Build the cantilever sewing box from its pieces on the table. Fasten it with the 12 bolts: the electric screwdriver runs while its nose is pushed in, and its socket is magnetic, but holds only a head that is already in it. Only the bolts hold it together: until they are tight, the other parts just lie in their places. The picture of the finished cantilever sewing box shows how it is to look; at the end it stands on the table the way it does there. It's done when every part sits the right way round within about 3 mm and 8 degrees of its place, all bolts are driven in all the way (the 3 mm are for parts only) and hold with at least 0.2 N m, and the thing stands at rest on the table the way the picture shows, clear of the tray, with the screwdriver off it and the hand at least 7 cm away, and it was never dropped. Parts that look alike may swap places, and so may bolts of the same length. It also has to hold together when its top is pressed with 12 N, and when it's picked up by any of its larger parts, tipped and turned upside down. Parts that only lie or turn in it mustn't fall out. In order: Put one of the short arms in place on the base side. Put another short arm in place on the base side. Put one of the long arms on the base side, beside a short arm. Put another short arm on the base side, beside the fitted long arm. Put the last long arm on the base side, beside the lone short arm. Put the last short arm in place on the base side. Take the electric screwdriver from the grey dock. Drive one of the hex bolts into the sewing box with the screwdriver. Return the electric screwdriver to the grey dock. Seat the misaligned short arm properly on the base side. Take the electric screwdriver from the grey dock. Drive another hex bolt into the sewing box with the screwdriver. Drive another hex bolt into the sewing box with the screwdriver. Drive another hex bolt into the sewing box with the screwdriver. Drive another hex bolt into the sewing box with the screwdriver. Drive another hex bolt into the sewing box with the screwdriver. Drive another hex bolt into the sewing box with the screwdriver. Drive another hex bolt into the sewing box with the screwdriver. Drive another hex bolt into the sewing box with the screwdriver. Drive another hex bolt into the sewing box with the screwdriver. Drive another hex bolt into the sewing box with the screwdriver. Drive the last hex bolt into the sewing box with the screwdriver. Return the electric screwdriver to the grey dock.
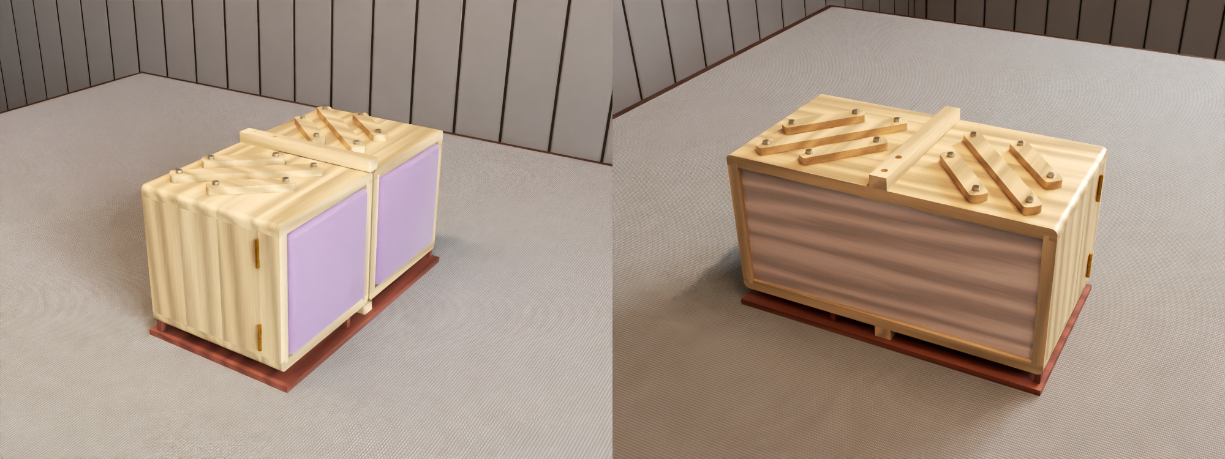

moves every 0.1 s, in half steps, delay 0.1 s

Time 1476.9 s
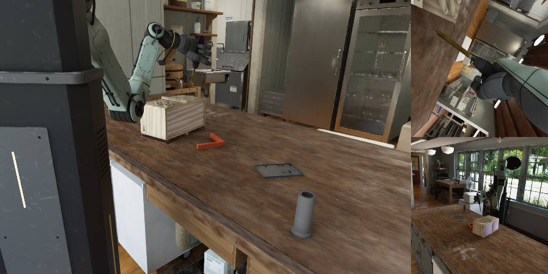C519 R508514552593525473526509596000t544576623i527549578m507549577r487545571e434554481

R406500541501478479500
R407508536501478479500
R419516527502482482500
R439526518501486487500
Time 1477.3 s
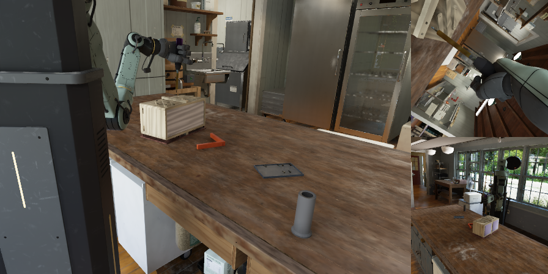C519 R487514562599508489510505599000t544576623i527549578m507549577r487545571e424560475

R465530511501492491500
R488528504m500507494
R499518502
R502506501501500503500
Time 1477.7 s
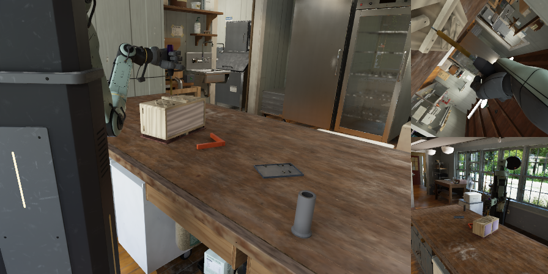C519 R480520564600502494506505600000t544576623i527549578m507548577r487545571e420563468

R501500498
R501498498501500503500
hold
R500498500r499503497
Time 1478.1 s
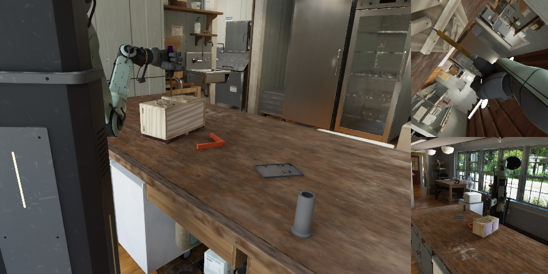C519 R481521564600503494506504600000t544576623i527549578m507548577r487545571e420563468

hold
hold
hold
Rm500508495
hold
hold
hold
Rr500503497
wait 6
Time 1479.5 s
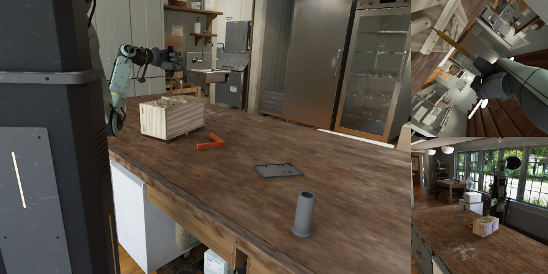C519 R481521564600503494506504600000t544576623i527549578m507549577r487545571e420563468

hold
R499502497
R499504497
R499504497r500502497
hold
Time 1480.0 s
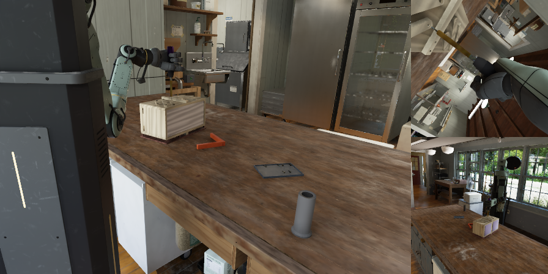C519 R481522564600503494506504600000t544576623i527549578m507549577r487545571e420564467

Rm500507494
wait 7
Rm500507495
hold
hold
hold
hold
R500500500
R500504500
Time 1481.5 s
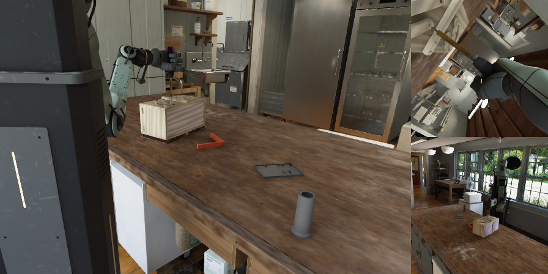C519 R481522564600503494506504600000t544576623i527549578m507548577r487545571e420564467

R500510500
R500510500e500510500
hold
R500504500
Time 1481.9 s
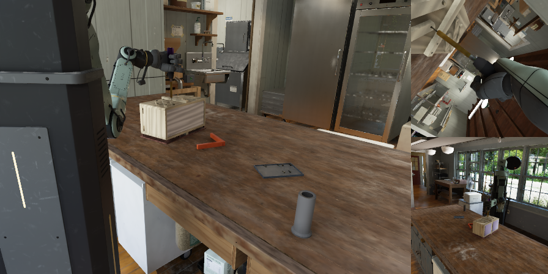C519 R481523564600503494505504600000t544576623i527549578m507548577r487545571e420565467

hold
hold
hold
hold
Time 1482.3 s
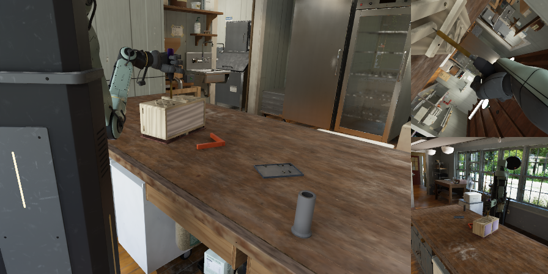C519 R481524564600503494505505600000t544576623i527549578m507548577r487545571e420565467

hold
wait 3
Rm500508495r500503498
hold
hold
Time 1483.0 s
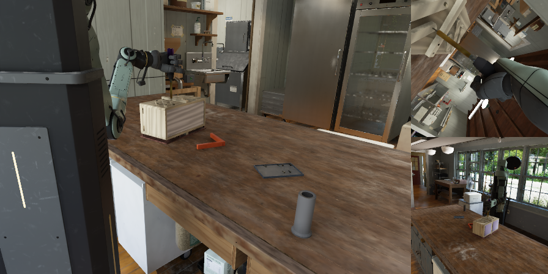C519 R481524564600503494506504600000t544576623i527549578m507549577r487545571e420565467

hold
Rr500502497
hold
Rm500507495
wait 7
Rr499502497
hold
R500502500m499507494
R500506500499500502500
R500506500
R501506498r500502497
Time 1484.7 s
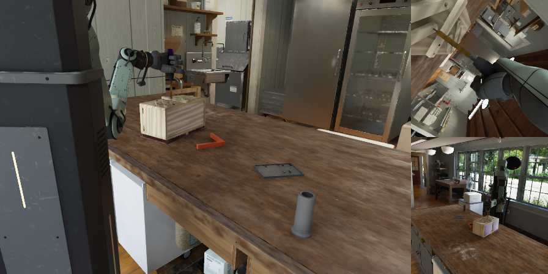C519 R481524564600503494505505600000t544576623i527549578m507548577r486545571e420565466

R503506499
R503506499m500507495
R503510499
R503512499
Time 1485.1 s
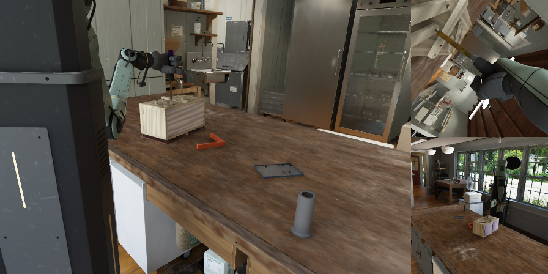C519 R481525564600504494506504600000t544576623i527549578m506548577r486545571e420565466

R503510499
R502510501
Ri501507493
Rr501502497
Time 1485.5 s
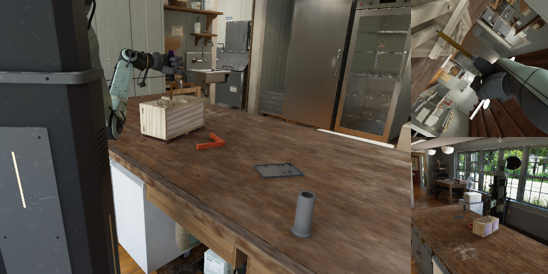C519 R481526564600505494505504600000t544576623i527549578m507548577r486545571e420566466

R500508500m501507495
hold
hold
R501510503
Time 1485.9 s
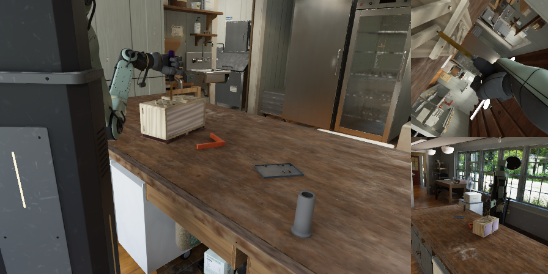C519 R481526564600505494505504600000t544576623i527549578m507548577r487545571e420566466

hold
R500508500
R500508500r499502497
hold
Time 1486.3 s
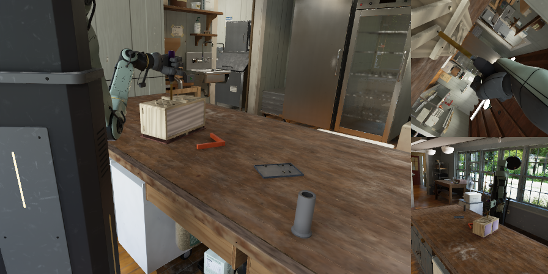C519 R481526564600506494505504600000t544576623i527549578m507548577r487545571e420566466

Rm499507495
hold
hold
hold
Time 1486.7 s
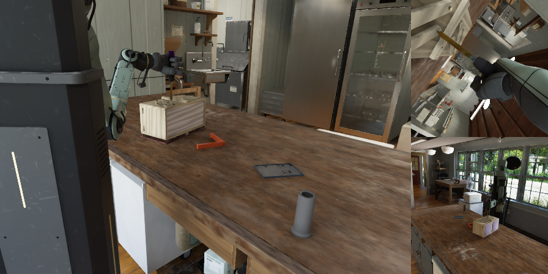C519 R481527564600505494505504600000t544576623i527549578m507548577r486545571e420566466

R501510503
hold
hold
hold
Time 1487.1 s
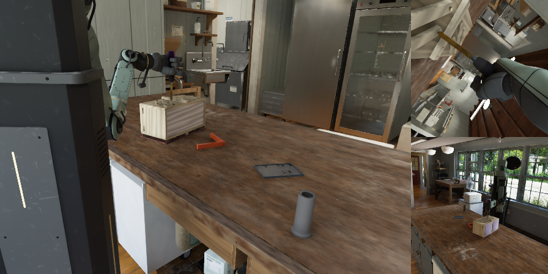C519 R481527564600505494505504600000t544576623i527549578m507548577r486545571e420566466

hold
Rm501507495
hold
Rr500503497
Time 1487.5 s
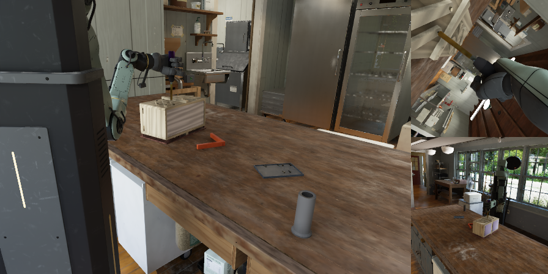C519 R481527564600505495505504600000t544576623i527549578m507548577r486545571e420566466

R500510500
hold
hold
R502508501
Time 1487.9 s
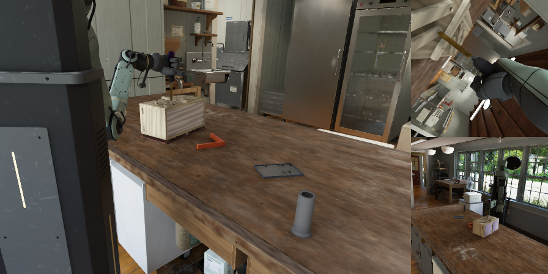C519 R481527564600505494505504600000t544576623i527549578m507548577r487545571e420566465

Rm500507494
R502510501
hold
hold
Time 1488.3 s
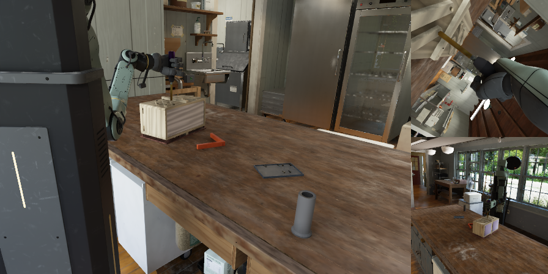C519 R481527564600506494505504600000t544576623i527549578m507548577r487545571e420566465

Rm499507495
hold
hold
R500510500
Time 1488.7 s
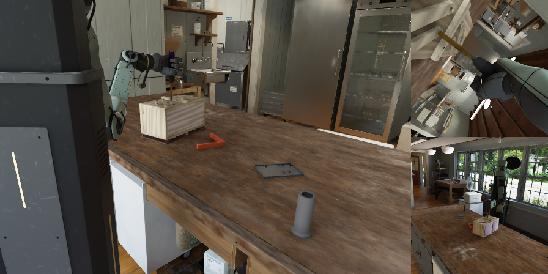C519 R481527564600506494505504600000t544576623i527549578m507548577r487545571e420566465

hold
hold
hold
Rm500507495
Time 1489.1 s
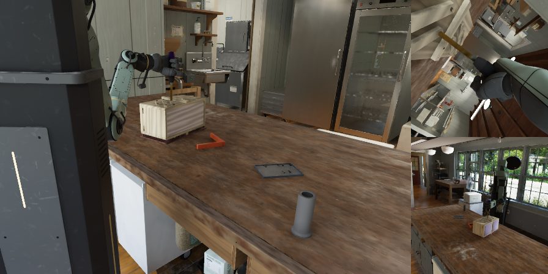C519 R481528564600506494505504600000t544576623i527549578m507548577r487545571e420566465

Ri500507492r501502497
R503508499
Rm501507494
hold
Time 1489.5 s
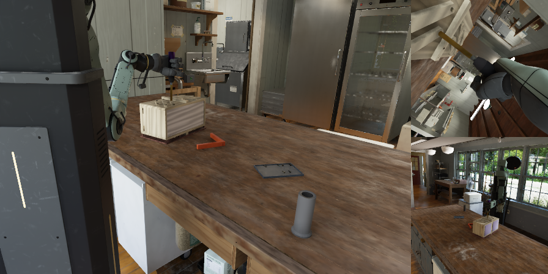C519 R481528564600506495505504600000t544576623i527549578m507549578r487545571e420566465

Rr500502497
hold
Ri501507492
Rr499502497
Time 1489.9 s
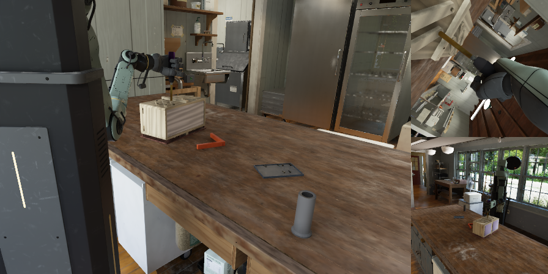C519 R481528564600506494505504600000t544576623i527549578m507548577r487545571e420566465

hold
hold
Rm500507495
hold
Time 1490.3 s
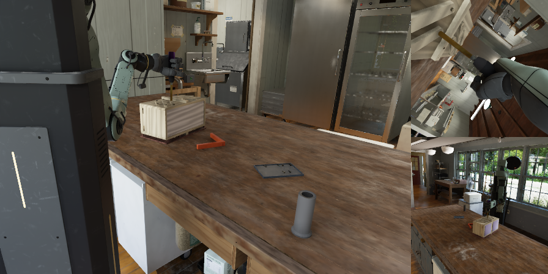C519 R482528564600506494505504600000t544576623i527549578m507548577r486545571e420566465

hold
Rr500503497
Rm499507494
Ri501507492
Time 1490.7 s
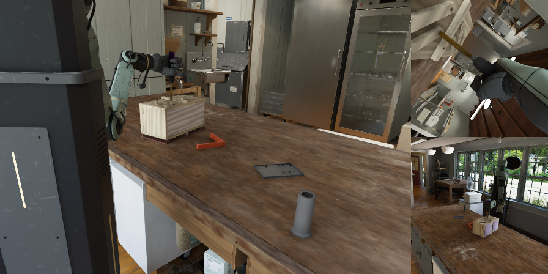C519 R481528564600506494505504600000t544576623i527549578m507548577r486545571e420566465

hold
hold
hold
Rm500507495
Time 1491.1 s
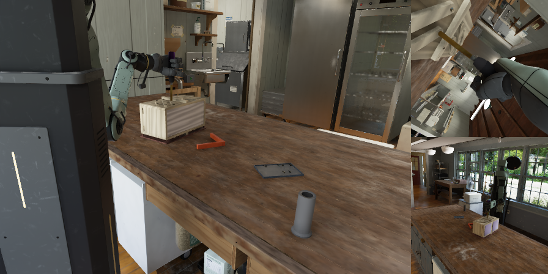C519 R481528564600506494505504600000t544576623i527549578m507548577r487545571e420566465

hold
hold
hold
hold
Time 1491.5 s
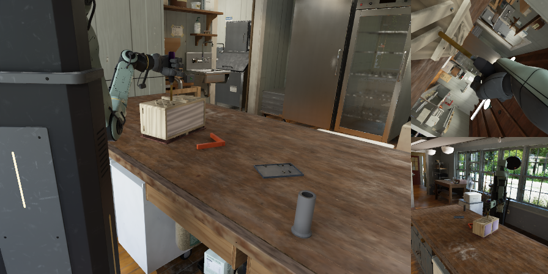C519 R481528564600506494505504600000t544576623i527549578m507548577r487545571e420566465

Rm501507495
hold
hold
Ri502507492
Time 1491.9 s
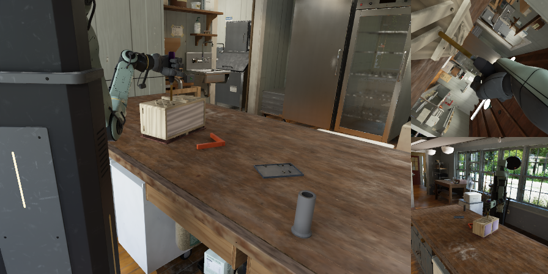C519 R482528564600506494505504600000t544576623i527549578m507548577r487545571e420566465

hold
hold
hold
Rr500503496
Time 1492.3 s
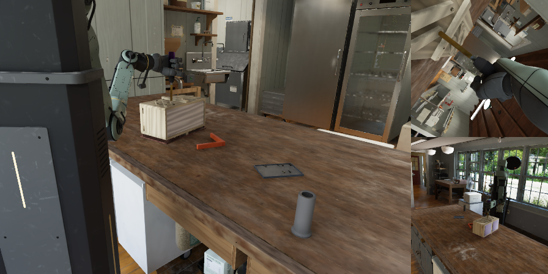C519 R482528564600506494505504600000t544576623i528549578m507548577r487545571e420566465

Ri501507493m499507494
Ri500507493
hold
hold
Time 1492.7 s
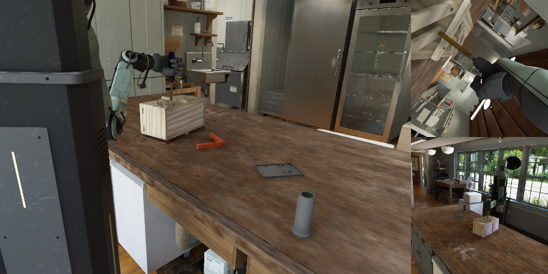C519 R481528564600506494505504600000t544576623i527549578m507548577r487545571e420566465

hold
Rm500507495
hold
R502504501
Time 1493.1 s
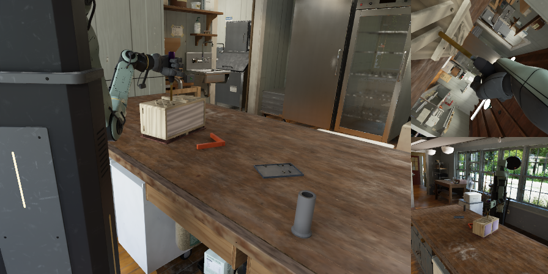C519 R481528564600506494505504600000t544576623i527549578m507548577r487545571e420566465

R500498500r500503497
R497488501
R493478500
R493474500
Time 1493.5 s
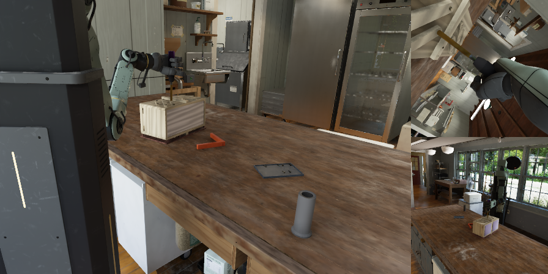C519 R481527564600505494506505600000t544576623i527549578m507548577r487545571e420566466

R496486500
hold
R500498500
Ri501507492
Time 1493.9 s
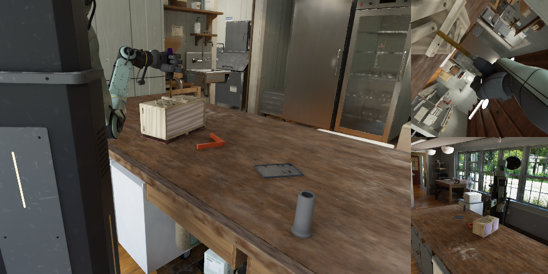C519 R480523564600503494506505600000t544576623i527549578m507548577r487545571e420565467

hold
hold
hold
Rr499503497
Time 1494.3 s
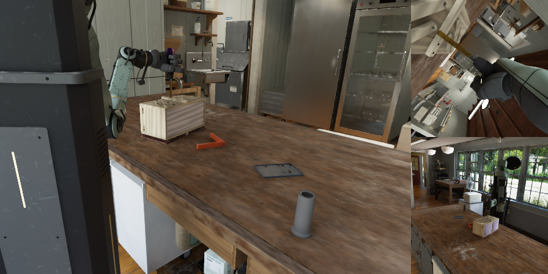C519 R480523564600503494506505600000t544576623i527549578m507548577r487545571e420565467

Rm501507495
hold
hold
hold
hold
Rm500507495
hold
Rm499507495
hold
hold
hold
hold
Rr500502497
hold
Rm500507494
hold
hold
hold
hold
hold
hold
Rm500507495
hold
Rr501503497
hold
hold
hold
hold
Rr499502497
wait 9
Rr500503497
hold
hold
R515486488501504506500
R534470472499508509500
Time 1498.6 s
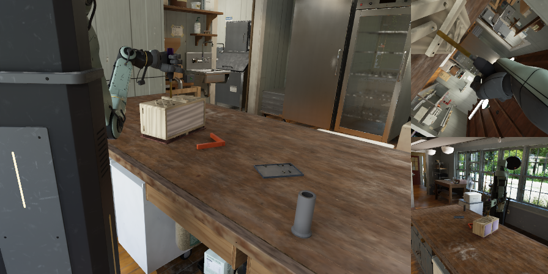C519 R480523564600503494506505600000t544576623i527549578m507548577r487545571e420565467

R554468456499514513500
R568476444498518518500i500507492
R574488438499520521500
R575500436500522519500
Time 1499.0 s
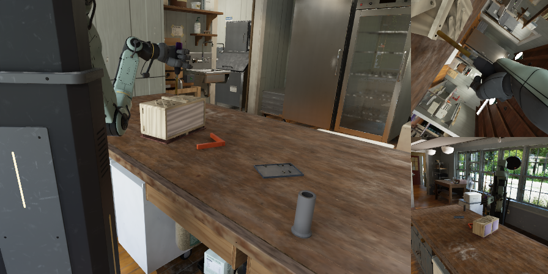C519 R491518554598512485515507599000t544576623i527549578m507548577r487545571e424563471

R573512432500522519500
R571516431502522520500
R567520431503522518500
R565524430503522518500
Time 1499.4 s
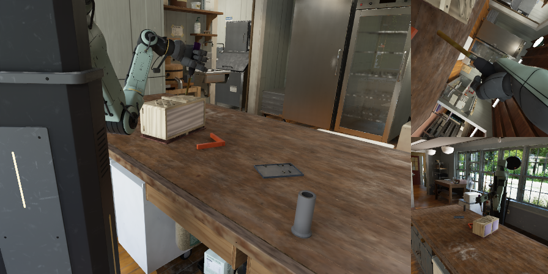C519 R508521539592525469529510595000t544576623i527549578m507548577r487545571e432562471

R565528430503522518500
R564530431503522518500i501507492
R563532429503524518500
R560532427504524517500
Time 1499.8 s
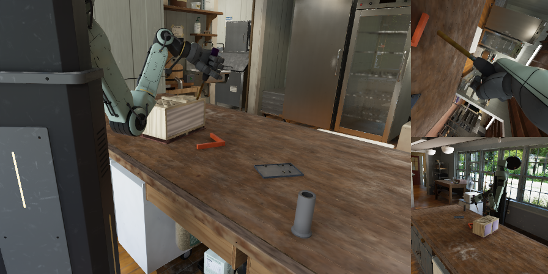C519 R522528522581537455543513589000t544576623i527549578m507548577r487545571e440562468

R558532426504522517500
R557534427506522518500r499502497
R555536426506524518500
R554538425506524518500
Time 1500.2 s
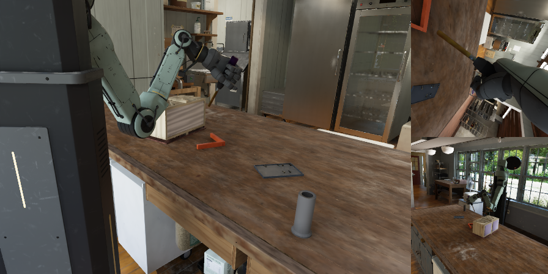C519 R535536505567548443557517581000t544576623i527549578m507548577r487545571e448562464

R550540423507524516500
R547540421507526516500
R545540420507526516500
R547538421507526516500
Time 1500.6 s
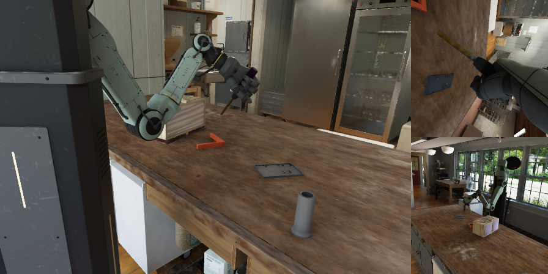C519 R546546487548558434569522569000t544576623i527549578m507548577r486545571e455561459

R543542420508526517500
R542546418509526515500r500503497
R542548418509526515500
R541548419509528515500
